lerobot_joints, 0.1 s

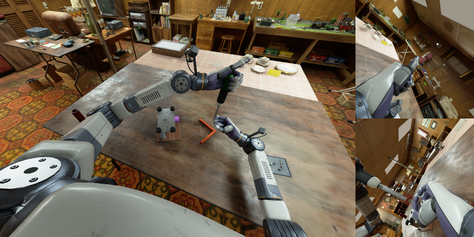R joints 21 11 -20 74 118 -59 2, 543 13 171, -37 91 21, 93 38 0, 0, tips 18 40 106, 19 53 108, 6 45 63, -10 43 56, -22 42 51. L joints 55 35 -52 109 88 -25 70, 531 -54 414, -26 -97 -2, -97 26 0, 0, tips 65 -95 79, 22 -36 65, 5 -34 68, -11 -34 68, -28 -43 74. Torso joints 700. Base. Head 22 49. Camera 122 29 648, 60 24 -76, 37 -93 0
{"right_j1.pos": 20.9, "right_j2.pos": 10.8, "right_j3.pos": -20.4, "right_j4.pos": 73.6, "right_j5.pos": 117.9, "right_j6.pos": -58.9, "right_j7.pos": 2.0, "right_grip.pos": 0, "right_thumb_x.pos": 17.7, "right_thumb_y.pos": 39.6, "right_thumb_z.pos": 105.8, "right_index_x.pos": 19.0, "right_index_y.pos": 53.2, "right_index_z.pos": 107.8, "right_middle_x.pos": 6.5, "right_middle_y.pos": 44.8, "right_middle_z.pos": 62.6, "right_ring_x.pos": -10.2, "right_ring_y.pos": 43.3, "right_ring_z.pos": 55.9, "right_little_x.pos": -22.4, "right_little_y.pos": 41.9, "right_little_z.pos": 50.9, "left_j1.pos": 55.1, "left_j2.pos": 35.2, "left_j3.pos": -51.6, "left_j4.pos": 108.8, "left_j5.pos": 88.0, "left_j6.pos": -25.3, "left_j7.pos": 70.1, "left_grip.pos": 0, "left_thumb_x.pos": 65.2, "left_thumb_y.pos": -95.3, "left_thumb_z.pos": 79.4, "left_index_x.pos": 21.9, "left_index_y.pos": -35.8, "left_index_z.pos": 65.3, "left_middle_x.pos": 4.8, "left_middle_y.pos": -33.9, "left_middle_z.pos": 67.8, "left_ring_x.pos": -11.3, "left_ring_y.pos": -33.6, "left_ring_z.pos": 67.7, "left_little_x.pos": -28.5, "left_little_y.pos": -42.6, "left_little_z.pos": 73.8, "t1.pos": 700.2, "forward.pos": 0.0, "left.pos": 0.0, "turn_left.pos": 0.0, "pan.pos": 22.0, "tilt.pos": 49.4}

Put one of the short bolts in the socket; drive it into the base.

{"right_j1.pos": 20.8, "right_j2.pos": 10.8, "right_j3.pos": -20.7, "right_j4.pos": 74.8, "right_j5.pos": 117.4, "right_j6.pos": -58.2, "right_j7.pos": 3.0, "right_grip.pos": 0, "right_thumb_x.pos": 20.7, "right_thumb_y.pos": 58.6, "right_thumb_z.pos": 94.8, "right_index_x.pos": 24.0, "right_index_y.pos": 33.2, "right_index_z.pos": 89.9, "right_middle_x.pos": 6.5, "right_middle_y.pos": 44.1, "right_middle_z.pos": 63.4, "right_ring_x.pos": -10.3, "right_ring_y.pos": 43.5, "right_ring_z.pos": 55.7, "right_little_x.pos": -22.0, "right_little_y.pos": 42.1, "right_little_z.pos": 51.7, "left_j1.pos": 55.4, "left_j2.pos": 35.3, "left_j3.pos": -51.7, "left_j4.pos": 108.9, "left_j5.pos": 87.7, "left_j6.pos": -25.5, "left_j7.pos": 70.4, "left_grip.pos": 0, "left_thumb_x.pos": 64.1, "left_thumb_y.pos": -96.0, "left_thumb_z.pos": 79.6, "left_index_x.pos": 21.9, "left_index_y.pos": -38.7, "left_index_z.pos": 60.4, "left_middle_x.pos": 4.8, "left_middle_y.pos": -37.9, "left_middle_z.pos": 61.7, "left_ring_x.pos": -11.4, "left_ring_y.pos": -36.6, "left_ring_z.pos": 62.9, "left_little_x.pos": -28.5, "left_little_y.pos": -42.5, "left_little_z.pos": 72.3, "t1.pos": 700.3, "forward.pos": 0.0, "left.pos": 0.0, "turn_left.pos": 0.0, "pan.pos": 21.9, "tilt.pos": 49.4}
